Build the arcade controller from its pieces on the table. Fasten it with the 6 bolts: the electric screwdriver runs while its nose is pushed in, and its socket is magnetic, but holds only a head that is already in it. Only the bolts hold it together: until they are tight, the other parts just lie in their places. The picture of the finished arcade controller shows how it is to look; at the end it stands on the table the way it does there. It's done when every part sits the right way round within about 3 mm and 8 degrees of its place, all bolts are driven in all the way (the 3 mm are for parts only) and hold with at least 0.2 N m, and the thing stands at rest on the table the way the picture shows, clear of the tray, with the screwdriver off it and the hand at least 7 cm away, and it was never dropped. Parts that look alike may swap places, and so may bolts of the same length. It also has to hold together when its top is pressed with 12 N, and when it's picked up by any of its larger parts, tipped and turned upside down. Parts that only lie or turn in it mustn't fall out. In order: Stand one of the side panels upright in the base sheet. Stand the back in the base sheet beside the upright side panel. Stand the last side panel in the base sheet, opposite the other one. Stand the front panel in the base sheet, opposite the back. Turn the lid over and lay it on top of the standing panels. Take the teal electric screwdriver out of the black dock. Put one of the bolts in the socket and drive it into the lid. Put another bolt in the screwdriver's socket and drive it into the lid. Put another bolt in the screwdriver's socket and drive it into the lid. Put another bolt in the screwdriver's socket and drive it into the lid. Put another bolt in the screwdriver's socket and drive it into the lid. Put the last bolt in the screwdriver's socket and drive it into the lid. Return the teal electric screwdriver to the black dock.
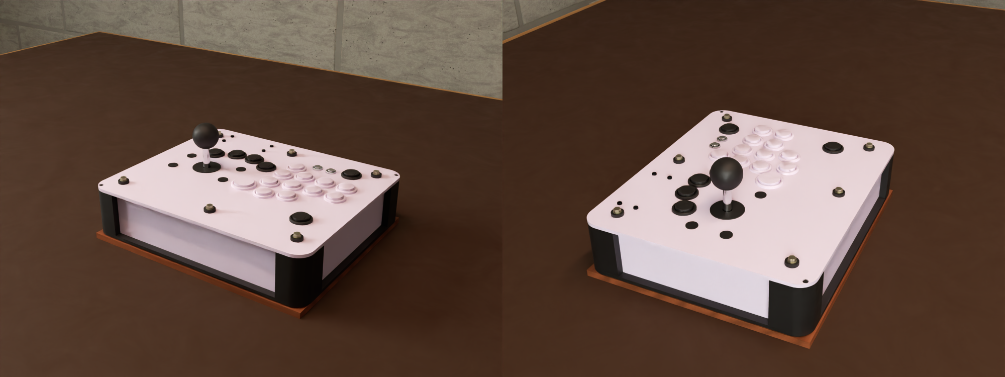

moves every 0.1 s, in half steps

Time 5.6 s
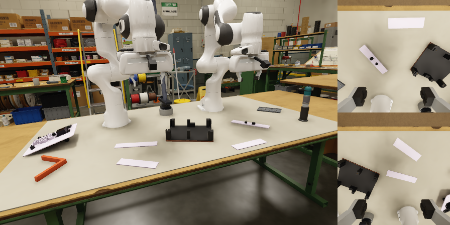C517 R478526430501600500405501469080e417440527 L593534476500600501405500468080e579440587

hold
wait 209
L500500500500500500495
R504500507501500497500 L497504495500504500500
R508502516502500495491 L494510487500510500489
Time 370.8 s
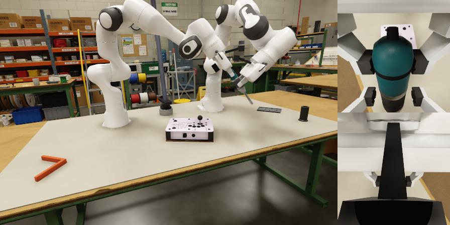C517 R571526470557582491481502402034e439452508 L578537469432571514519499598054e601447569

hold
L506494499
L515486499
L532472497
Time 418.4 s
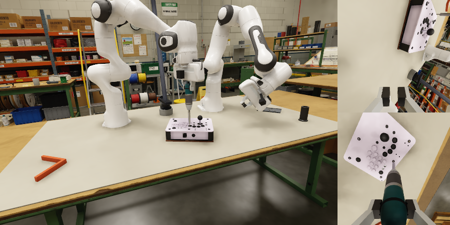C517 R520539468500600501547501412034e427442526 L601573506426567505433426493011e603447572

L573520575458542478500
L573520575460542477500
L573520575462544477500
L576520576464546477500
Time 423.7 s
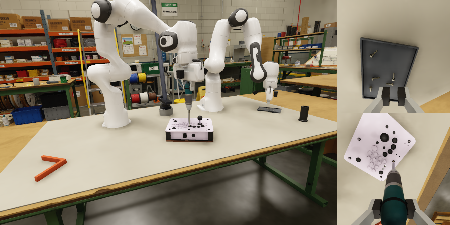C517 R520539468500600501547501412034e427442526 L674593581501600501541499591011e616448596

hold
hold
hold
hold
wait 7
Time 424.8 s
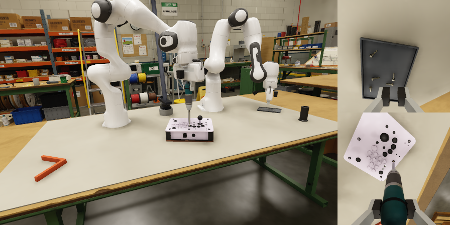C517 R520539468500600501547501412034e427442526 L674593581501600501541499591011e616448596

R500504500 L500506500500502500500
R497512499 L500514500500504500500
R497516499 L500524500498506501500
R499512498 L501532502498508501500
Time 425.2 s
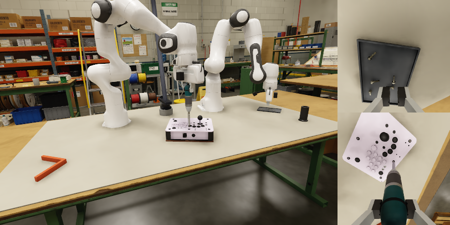C517 R520542468500600501547501412034e427442525 L675596581501600500544499590011e619450596

R500506500 L499532503500508500500
R500502500 L498522501
R500500500 L500510500
R500500500 L500506500
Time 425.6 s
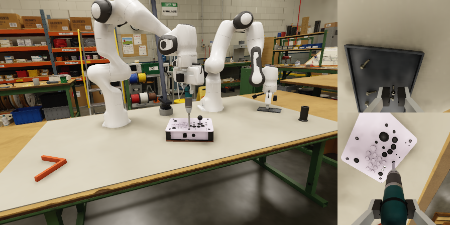C517 R520543468500600501547501412034e427443524 L674601581501600500547499588011e624453596

hold
R500500500 L502502499
L502502499
R500500500 L500504500
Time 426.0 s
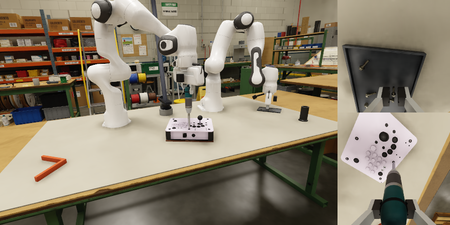C517 R520543468500600501547501412034e427443524 L675602581501600500547499588011e625453596

hold
R500500500 L499502498
L499502498
R500500500 L500504500
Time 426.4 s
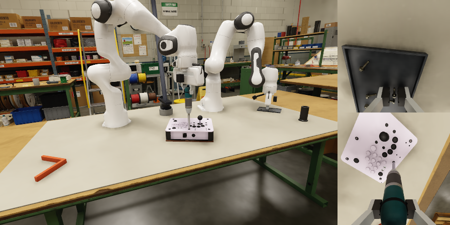C517 R520544468500600501547501412034e427443524 L674602581501600500547499588011e626454596

hold
L500502500
hold
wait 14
L498502501
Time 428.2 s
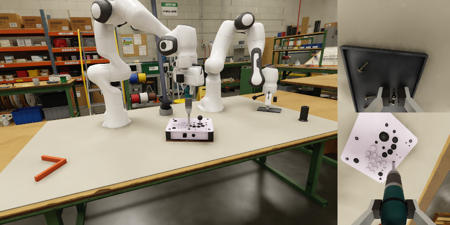C517 R520544468500600501547501412034e427443524 L675602581501600500547499588011e626454595

hold
hold
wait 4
L500500500500500500489
hold
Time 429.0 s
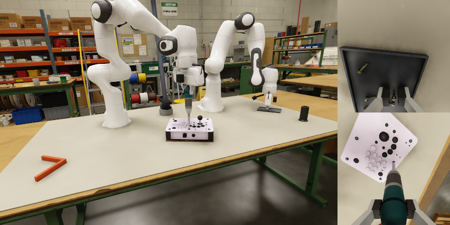C517 R520544468500600501547501412034e427443524 L674603581501600500547499588008e626454595

hold
hold
hold
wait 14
R500504500
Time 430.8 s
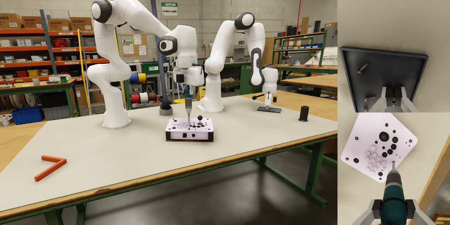C517 R520544468500600501547501412034e427443524 L674603581501600500547499588002e626454595

R500508500
R500512500
R502512499
R500514500
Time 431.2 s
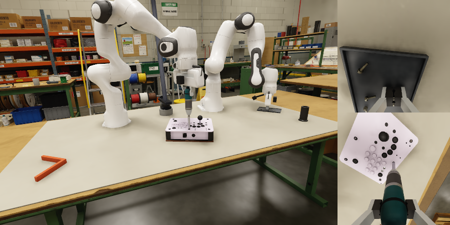C517 R520546468500600501547501412034e428443522 L674603581501600500547499588002e626454595

R500514500
R500512500
hold
R498512501
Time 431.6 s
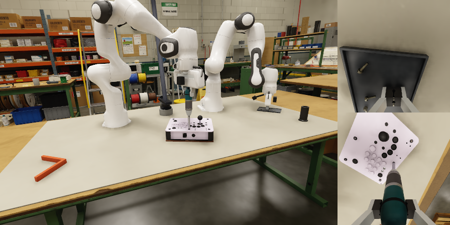C517 R520546468499600501547501412034e428443522 L674603581501600500547499588002e626454595

R498514501
hold
hold
hold
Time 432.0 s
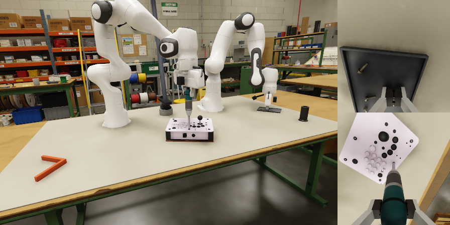C517 R520546468499600501547501412034e428443522 L674603581501600500547499588002e626454595

hold
hold
R498514501
hold
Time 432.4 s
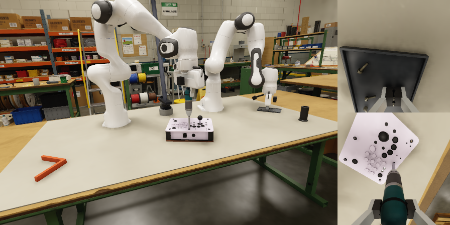C517 R520546468499600501547501412034e428443522 L674603581501600500547499588002e626454595

hold
hold
R497514499
hold
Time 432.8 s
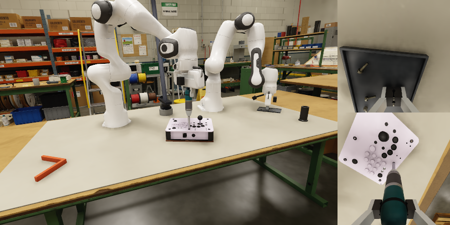C517 R520547468499600501547501412034e428443522 L674603581501600500547499588002e626454595

hold
R498514501499500498500
hold
hold
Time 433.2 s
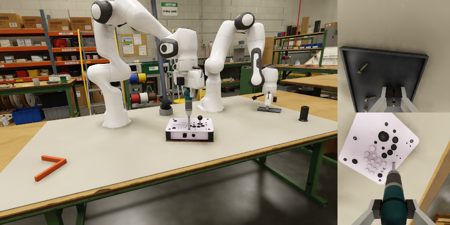C517 R520547467500600501547501412034e428443522 L674603581501600500547499588002e626454595

hold
hold
R500514500
hold
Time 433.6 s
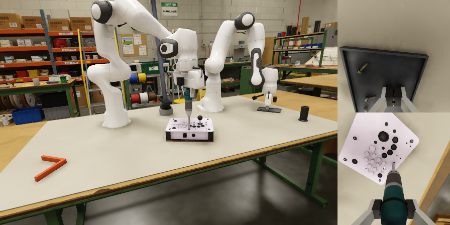C517 R520547467499600501547502412034e428443521 L674603581501600500547499588002e626454595

hold
hold
hold
hold
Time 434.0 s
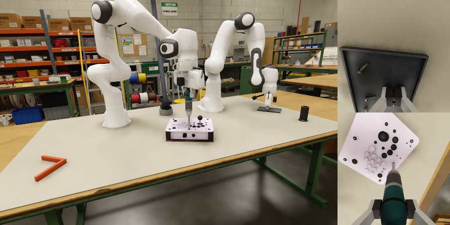C517 R520547467499600502547502412034e428444521 L674603581501600500547499588002e626454595

hold
R498514501
hold
hold
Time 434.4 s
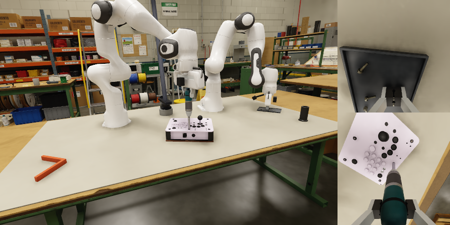C517 R520547467499600501547502412034e428444521 L674603581501600500547499588002e626454595

hold
hold
hold
hold
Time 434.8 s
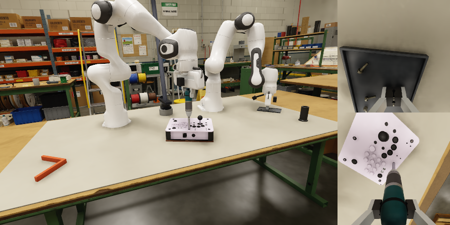C517 R520547467499600501547502412034e428444521 L674603581501600500547499588002e626454595

R498514501
hold
hold
hold
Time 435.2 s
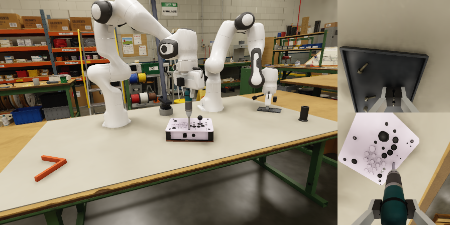C517 R520547467499600501548502412034e428444521 L674603581501600500547499588002e626454595

hold
hold
hold
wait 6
Re510502506
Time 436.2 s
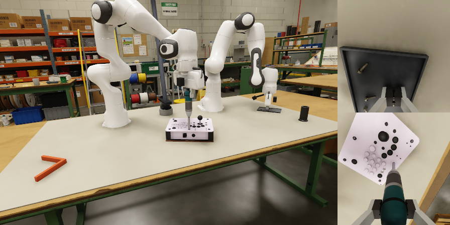C517 R520547467500600501547502412034e428444521 L674603581501600500547499588002e626454595

hold
hold
R498514501
hold
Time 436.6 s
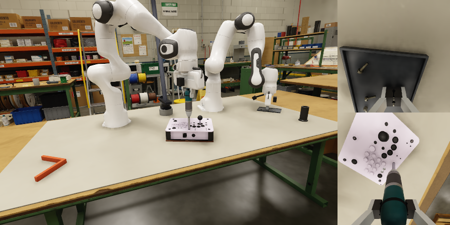C517 R520547467500600501547502412034e429443522 L674603581501600500547499588002e626454595

hold
hold
hold
hold
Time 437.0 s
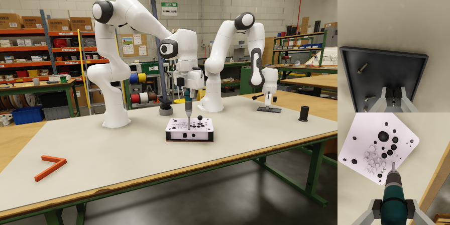C517 R520547467500600501547501412034e429443522 L674603581501600500547499588002e626454595

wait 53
R498512501 L500496500
R498502501 L502484499
R500490500 L500468496500498500500
R502472499 L495446489500492504500
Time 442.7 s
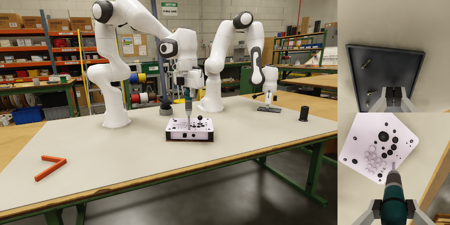C517 R520546468500600501547501412034e429443523 L674599581501600500546499589002e623452596

R509456491 L484438472502482513500
R523434480 L466450445505466524500
R537426471 L449468425510452533500
R544422467 L443476417511448537500
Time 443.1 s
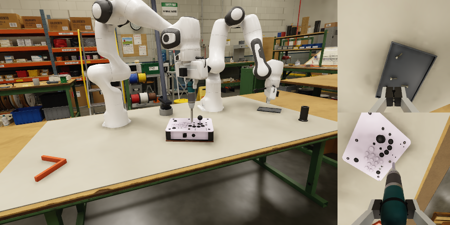C517 R525535464500600501547501412034e429443523 L668589571486599502523501597002e611446593

R546424466 L444478414514448538500
R546424466 L446478413516448537500
R544428467 L446478413520448535500
R539436470 L446478413524450535500
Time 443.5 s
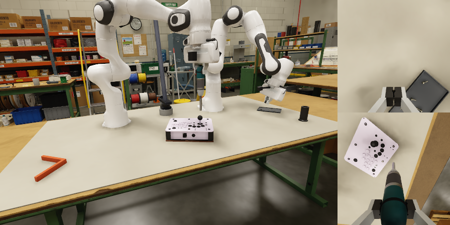C517 R534519457500600501547501412034e432446517 L656585553461592504485490598002e610446588

R531452473 L445480411526450534500
R522472480 L447480410528452533500
R513490487 L449482409531454531500
R506504495 L447482410536454531500
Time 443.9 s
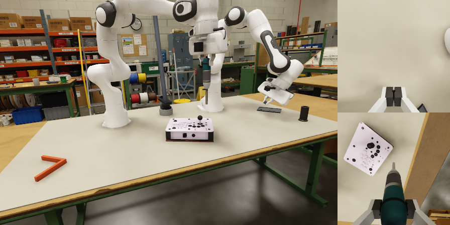C517 R539512453500600501547501412034e436448513 L647581537442581504459467585002e615449583

R502508499 L445482411537456531500
L448480408539460530500
L448480408543462528500
R498498501 L448480412544462525500
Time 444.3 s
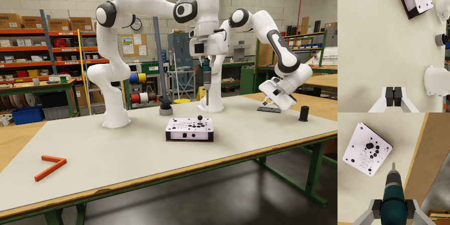C517 R539513452500600501547501412034e436449513 L634576515424564505446432550002e621454575

L447480415545464524500
L445480411547466523500
L440480411549470523500
L433482419549472523500
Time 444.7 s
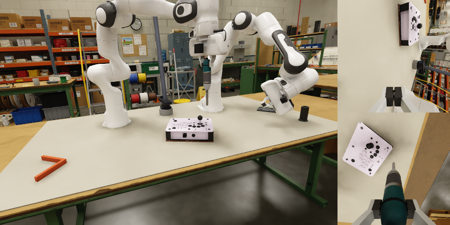C517 R539513452500600501547501412034e436448513 L622571497413549505451413509002e624460567

L425484430551472522500
L414488440552474519500
L408490445553476516500
L405492447553480516500
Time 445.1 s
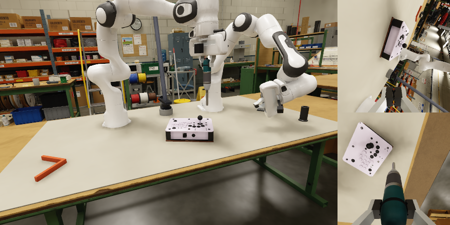C517 R539513452500600501547501412034e436448513 L607568485407537504464412471002e623464560

L407490448554480515500
L406490450555482513500
L407492452555484511500
L407494452555486511500
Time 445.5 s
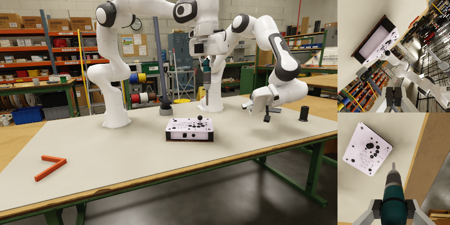C517 R539513452500600501547501412034e436448513 L585566473403525504480433429002e619466552

L411496450554486509500
L410496449555486507500
L410496449555486507500
L408494449555488504500
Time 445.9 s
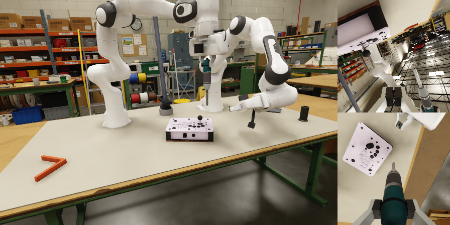C517 R539513452500600501547501412034e436448513 L566565462402518503491467406002e614470544

L412494452551490504500
L416492461541492502500
L427496474530494501500
L437496486513496500500
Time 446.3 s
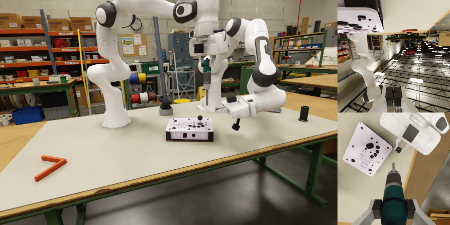C517 R539513452500600501547501412034e436448513 L548563454401515503497498400002e608473539

L451500495504498500500e490502494
L466500499
L479500499
L491500500
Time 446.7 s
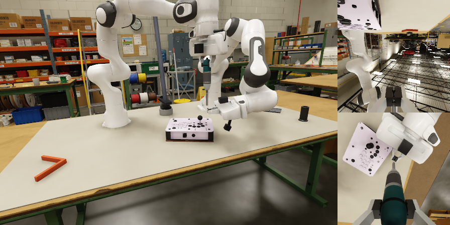C517 R539513452500600501547501412034e436448513 L540563453401515502498500400002e606473537

hold
hold
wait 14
L500498500502500499500
L500498500504500500500
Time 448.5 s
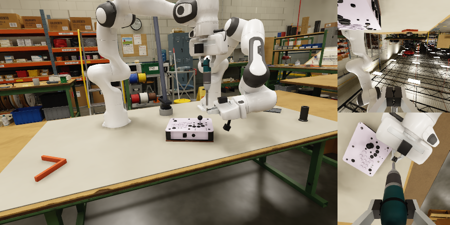C517 R539513452500600501547501412034e436448513 L540563453401515502498500400002e606473537

L500496500509500500500
L500496500516500501500
L498492501520500499500
L498492501521500501500
